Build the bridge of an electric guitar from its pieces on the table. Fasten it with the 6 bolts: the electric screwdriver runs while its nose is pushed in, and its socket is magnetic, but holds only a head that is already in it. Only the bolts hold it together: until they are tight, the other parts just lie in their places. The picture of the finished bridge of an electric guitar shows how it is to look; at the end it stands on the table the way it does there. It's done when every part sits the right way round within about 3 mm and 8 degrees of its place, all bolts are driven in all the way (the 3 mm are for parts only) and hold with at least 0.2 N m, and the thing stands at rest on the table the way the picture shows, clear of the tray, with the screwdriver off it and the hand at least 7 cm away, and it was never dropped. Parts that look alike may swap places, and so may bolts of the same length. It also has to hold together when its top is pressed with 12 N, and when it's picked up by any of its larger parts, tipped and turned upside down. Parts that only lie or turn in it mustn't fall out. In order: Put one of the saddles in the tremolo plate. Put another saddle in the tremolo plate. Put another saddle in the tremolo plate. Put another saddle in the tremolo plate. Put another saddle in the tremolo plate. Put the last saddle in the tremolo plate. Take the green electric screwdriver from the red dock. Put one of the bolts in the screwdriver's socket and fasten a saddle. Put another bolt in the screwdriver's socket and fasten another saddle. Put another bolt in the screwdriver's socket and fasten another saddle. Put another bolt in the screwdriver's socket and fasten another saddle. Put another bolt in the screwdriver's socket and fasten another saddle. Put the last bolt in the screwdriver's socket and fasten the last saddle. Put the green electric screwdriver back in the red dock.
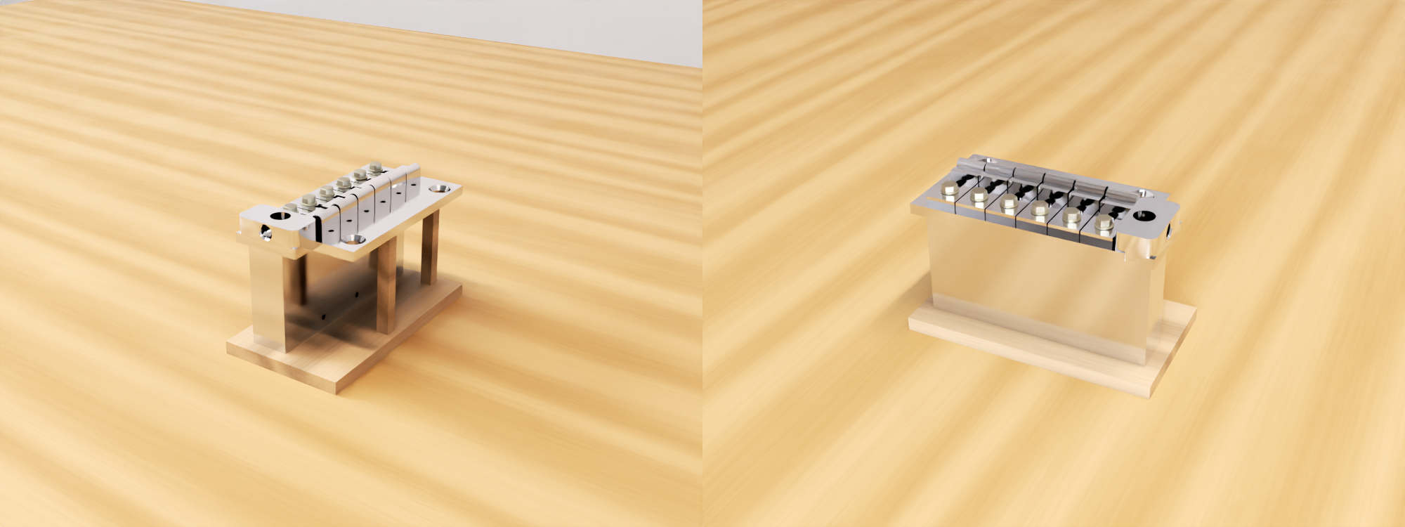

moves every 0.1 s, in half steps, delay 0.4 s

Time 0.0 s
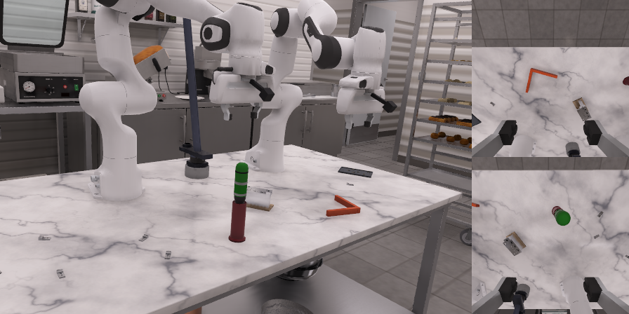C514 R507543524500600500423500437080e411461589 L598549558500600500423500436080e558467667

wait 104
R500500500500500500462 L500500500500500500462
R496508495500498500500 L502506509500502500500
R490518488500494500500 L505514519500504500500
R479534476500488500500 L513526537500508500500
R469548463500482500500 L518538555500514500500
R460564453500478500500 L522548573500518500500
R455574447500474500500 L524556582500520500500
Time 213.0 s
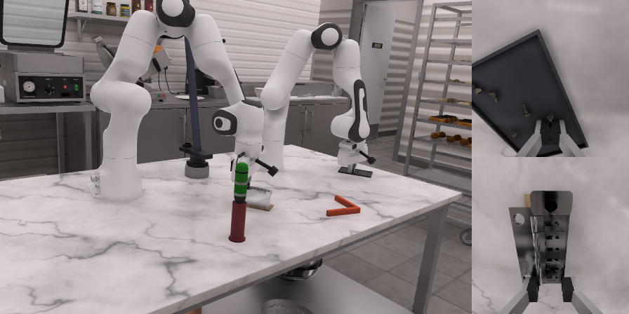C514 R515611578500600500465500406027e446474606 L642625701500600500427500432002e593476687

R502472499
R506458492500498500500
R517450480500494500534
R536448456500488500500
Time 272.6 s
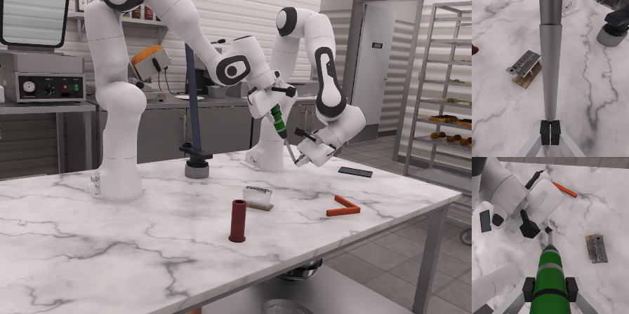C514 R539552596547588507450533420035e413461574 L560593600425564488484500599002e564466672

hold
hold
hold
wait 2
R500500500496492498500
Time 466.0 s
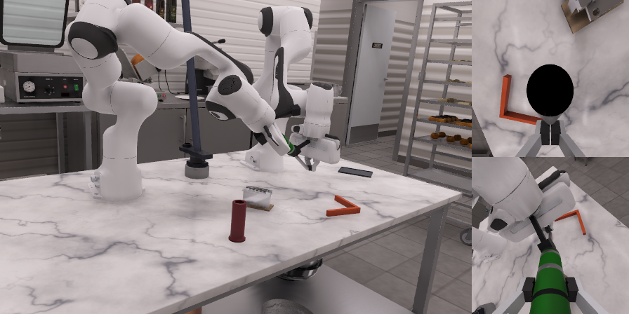C514 R542565562561562550523546414035e413484525 L571594586498600498437500577002e546465669

hold
hold
hold
hold
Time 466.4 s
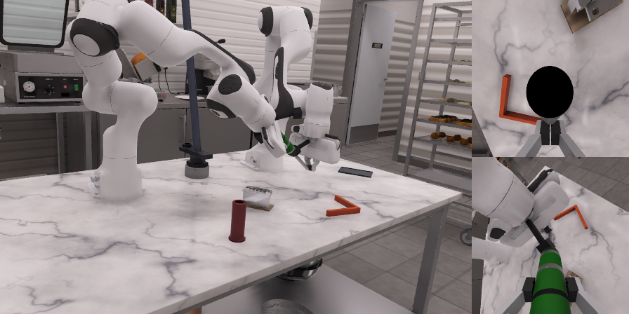C514 R542565562561562550515552416035e413484526 L571594586498600498437500577002e546465669

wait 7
R503500500505504503500
R503500500515514511500
R501500502521522516500
R501498502524524519500
R501498502519518513500
R501498502510510505500
R501500502503502500500
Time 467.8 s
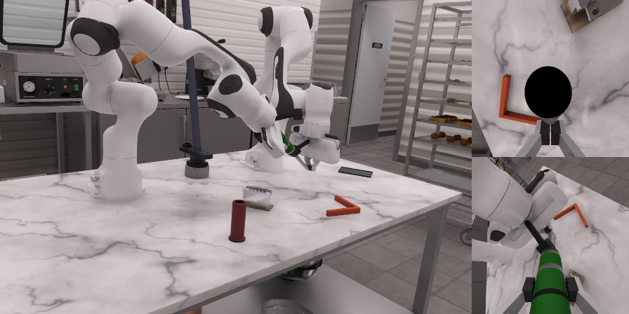C514 R542566562561561550507559419035e413483527 L571594586498600498437500577002e546465669

L499498498
hold
R501498502
hold
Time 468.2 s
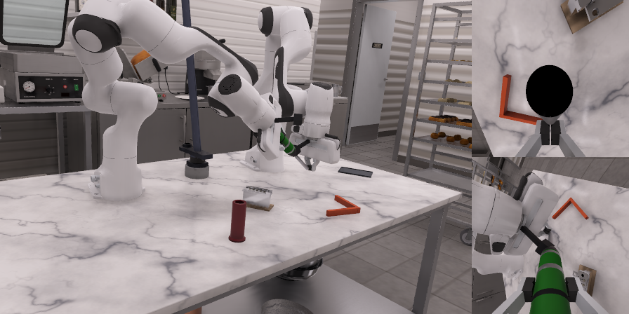C514 R542565562562561549493567426035e413482528 L571594586498600498437500577002e546465670

hold
hold
hold
hold
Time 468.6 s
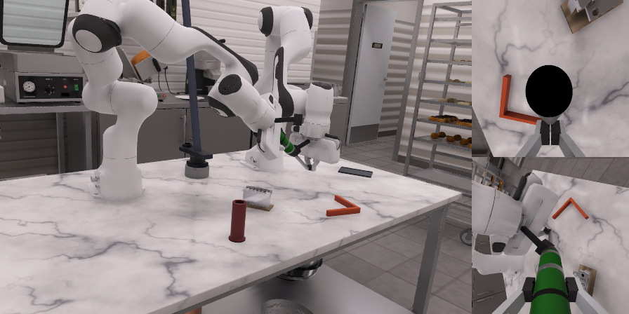C514 R542565562561561550493567426035e413482528 L571594586498600498437500577002e546465670

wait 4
R501500502505506503500
R501500502515516511500
R501500502523522518500 L499498498
R500500500524524519500
R500500500520518514500
hold
hold
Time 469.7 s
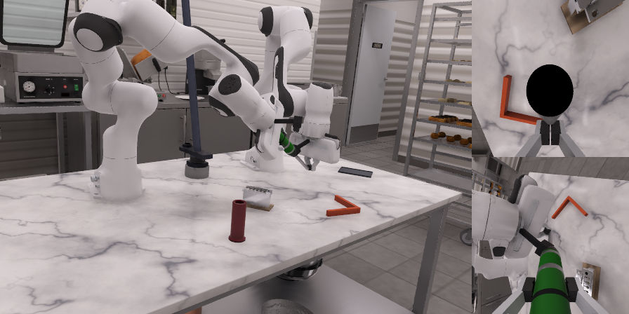C514 R542566562562561549483571432035e414482528 L571594586498600498437500577002e546465670

hold
hold
hold
hold
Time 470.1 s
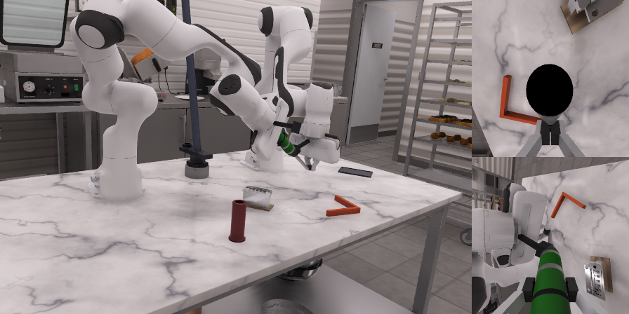C514 R542566562561561549470576442035e414480530 L571594586498600498437500577001e546465670

hold
hold
hold
hold
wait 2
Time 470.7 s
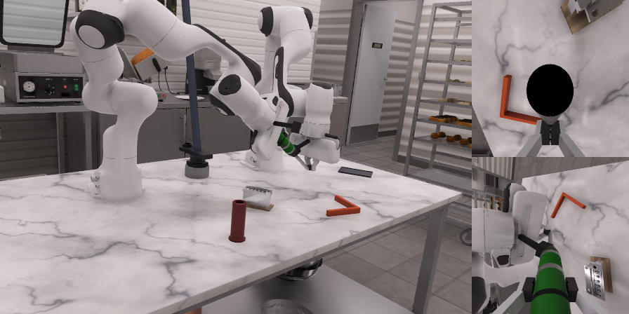C514 R542566562562561549471576442035e414480530 L571594586498600498437500577001e546465670

L500500500500500500514
L500502500
hold
hold
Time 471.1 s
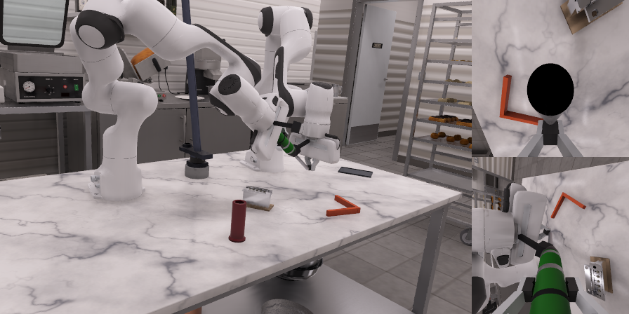C514 R542566562562561549470576442035e415480530 L571594586498600498437500577000e546465670

hold
hold
L500500500
hold
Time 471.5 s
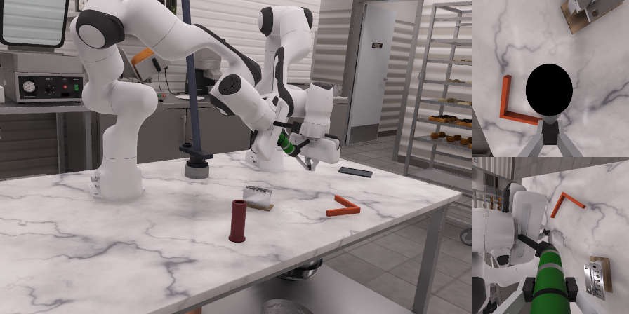C514 R542566562561562549470576442035e415480530 L571594586498600498437500577000e546465669

hold
L500500500
hold
hold
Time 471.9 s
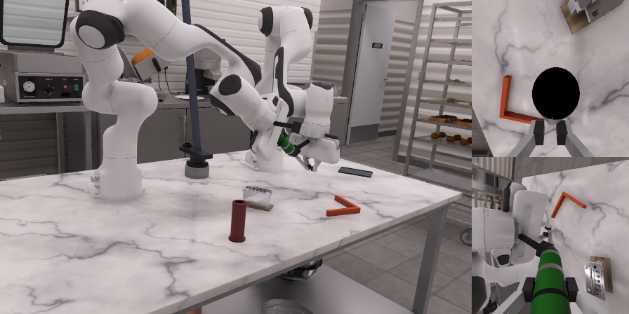C514 R542566562561561550471576442035e415480530 L571594586498600498437500577014e546465669

hold
hold
hold
hold
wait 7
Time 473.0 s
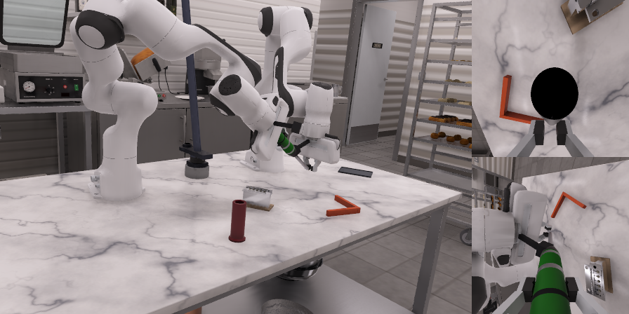C514 R542566562561561550471576442035e415480530 L571594586498600498437500577014e546465669

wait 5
R497496497 L500496500
R492490494 L500488500
R488486492498500501500 L503482500500498500500
R485488497497500505500 L510482502500496500500
R481490503494500508500 L525488511500492500500
R477490507488500513500 L546494521500484500500
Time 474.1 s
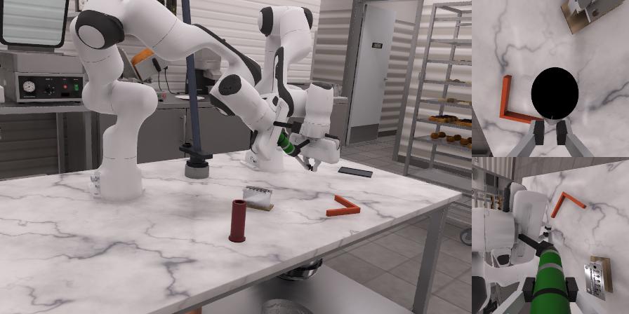C514 R542566562561561550471576442035e414480530 L571593586498600498437500577014e546465670

R473490512483500520500 L569500529502476499500
R471490519479498525500 L585508538502470499500
R470494520479498528500 L593514542502468499500
R468496521478500529500 L596516542502468499500
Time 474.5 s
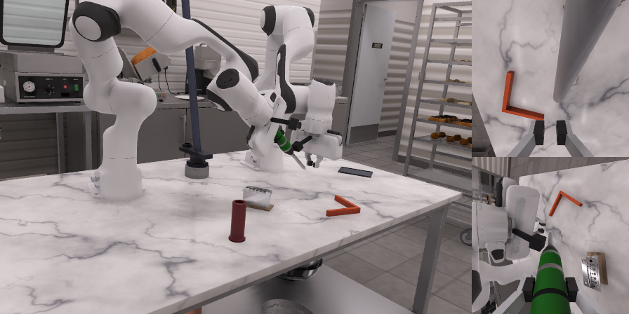C514 R538563561559566547467572440035e411473540 L574590587498600498433500574014e550464674

R467494520476500528500 L588516536502470499500e501508476
R467492523478498527500 L577514529502472499500
R468492521478498527500 L565512524500476497500
R468490521478500527500 L552510519500480497500
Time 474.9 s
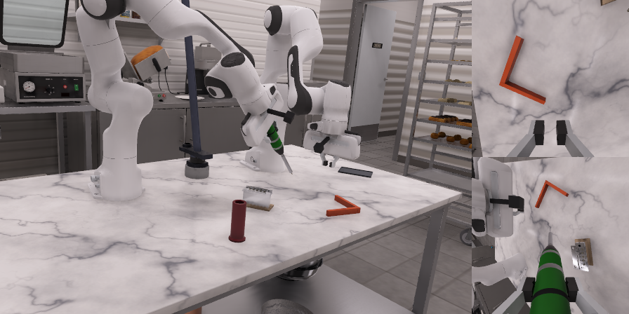C514 R532562565544583535454554430035e410463561 L593592595499600499418500558014e553464673

R468490521478500527500 L539508515502486499500
R471490519481500524500 L523504509500492500500
R474494516482498523500 L512502505
R478498514486500520500
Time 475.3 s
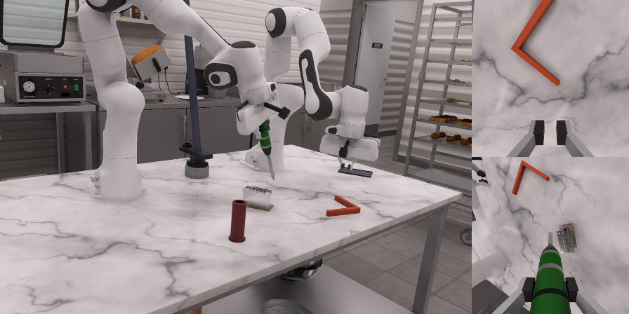C514 R526561569527594522446533422035e407462567 L607595601500600500409500542014e553466669

R485504513489500515500
R491508508494500508500
R495512504497498505500
R497514500
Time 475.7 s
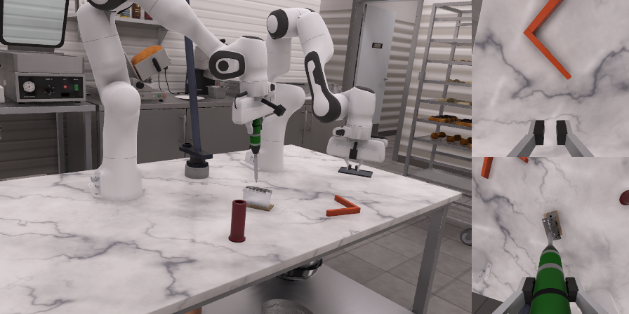C514 R519560573509599507442511419035e406461571 L613596604500600500407500536014e553467666

R500510500 L500500500500498500500
R500504500
hold
hold
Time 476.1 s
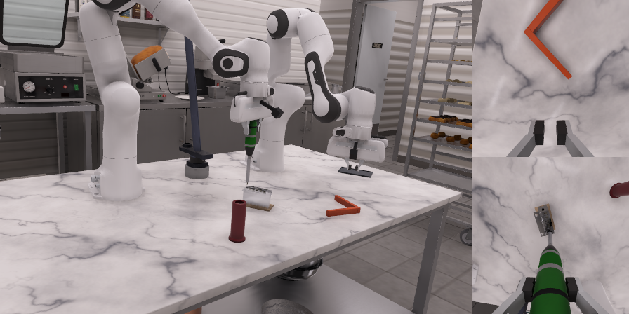C514 R517563575501600500442501419035e408461573 L613596604500600500407500536014e553467666

hold
hold
hold
hold
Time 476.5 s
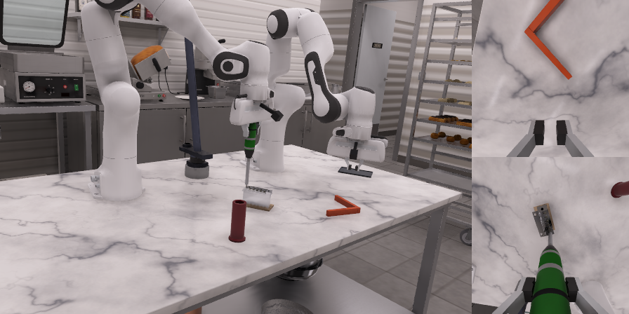C514 R516564575500600500442501418035e409461573 L613596604500600500406500535014e553467666

hold
hold
hold
hold
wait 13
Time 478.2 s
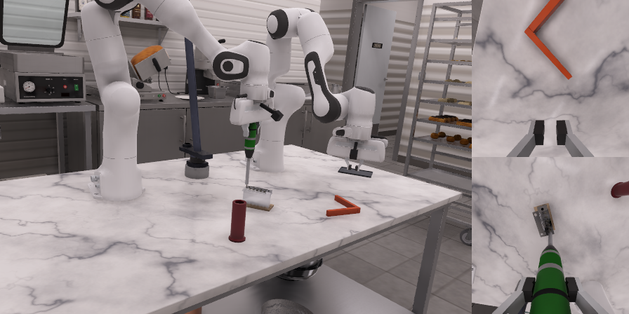C514 R517564575501600500442501418035e409461573 L613596604500600500406500535014e553467666

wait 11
R500500497
R500502497
R500504497
hold
R500500500
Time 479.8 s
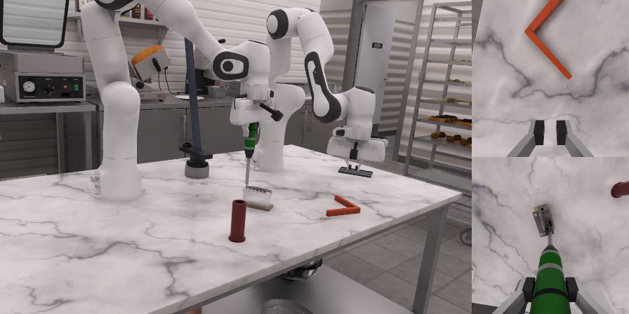C514 R517564575501600500442501418035e409461573 L613596604500600500406500535014e553467666

R500500500
hold
R500500500
R500500500
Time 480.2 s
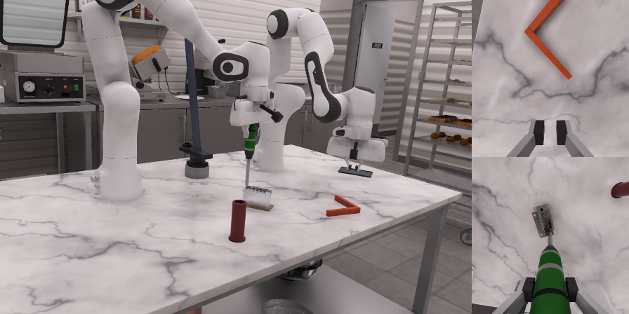C514 R517565575501600500442501418035e409461574 L613596604500600500406500535014e553467666

R500500500
R500500500
hold
R500500500
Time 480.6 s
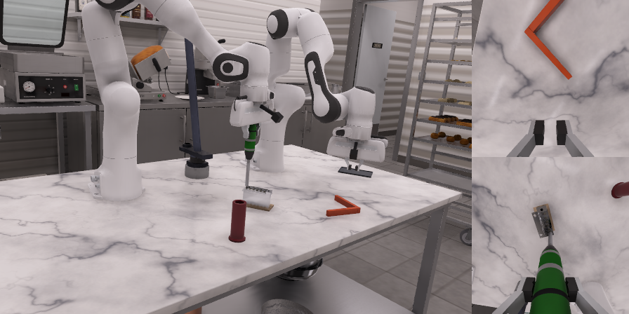C514 R517566575501600500442501418035e410461574 L613596604500600500406500535014e553467666

R500500500
hold
hold
hold
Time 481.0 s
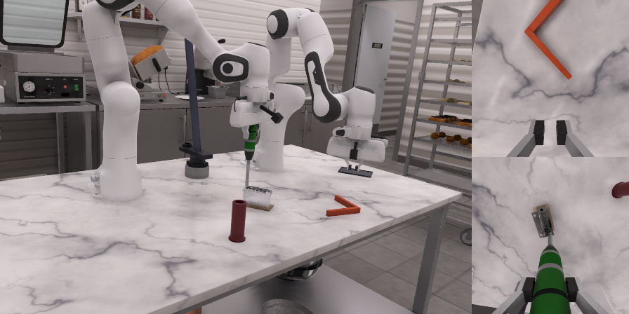C514 R517566575501600500442501418035e410461574 L613596604500600500406500535014e553467666

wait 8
R500500500
R500502503
hold
R500500500
R499500498
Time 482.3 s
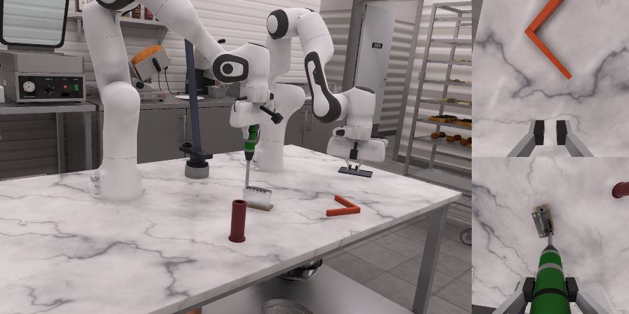C514 R517566575501600500442501418035e410461574 L613596604500600500406500535014e553467666

hold
hold
hold
R503500500
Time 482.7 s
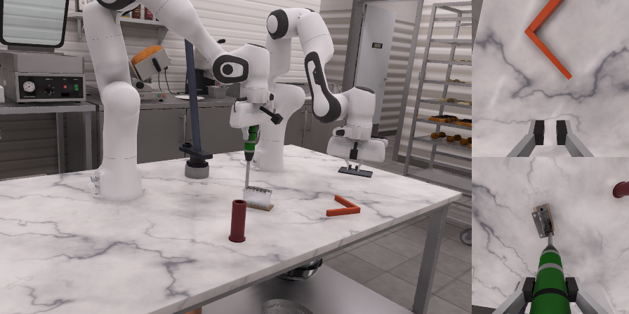C514 R517567575501600500442501418035e410461574 L613596604500600500406500535014e553467666

hold
R500498500
hold
hold
hold
